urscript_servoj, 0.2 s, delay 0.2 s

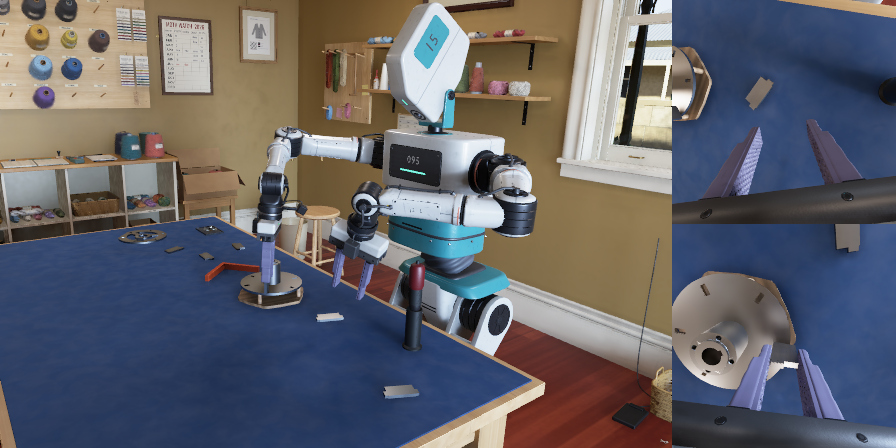R joints 98 30 -110 87 -85 75 -85, 523 -163 93, 5 -3 -100, 63 78 0, 33. L joints 84 43 -85 98 102 -78 -102, 452 112 134, -10 -35 -93, -43 86 -28, 58. Torso joints 331. Base. Camera 1215 1081 622, -58 -78 -26, -81 59 3
servoj([1.7100, 0.5203, -1.9184, 1.5108, -1.4882, 1.3071, -1.4913]) # right
rq_move(190) # right
servoj([1.4588, 0.7479, -1.4832, 1.7114, 1.7853, -1.3551, -1.7771]) # left
rq_move(139) # left
set_torso([0.331])
set_base([0.000, 0.000, 0.0000])

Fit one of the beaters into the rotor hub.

servoj([1.7066, 0.5203, -1.9211, 1.5098, -1.4918, 1.3040, -1.4910]) # right
rq_move(209) # right
servoj([1.4871, 0.4163, -1.6063, 1.6641, 1.5688, -1.3943, -1.9732]) # left
set_torso([0.332])
